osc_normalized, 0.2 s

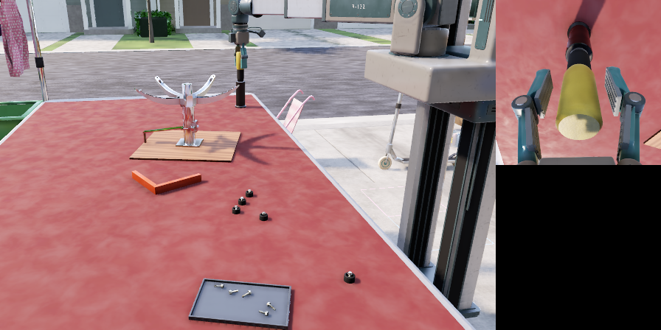R 441 -666 180, -1 -1 -100, -19 98 0, 56. Base. Camera 783 1169 456, -19 -91 -36, -98 20 0

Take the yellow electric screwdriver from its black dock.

[0.000, 0.000, 0.000, 0.000, 0.000, 0.000, 0.58, 0.000, 0.000, 0.000]
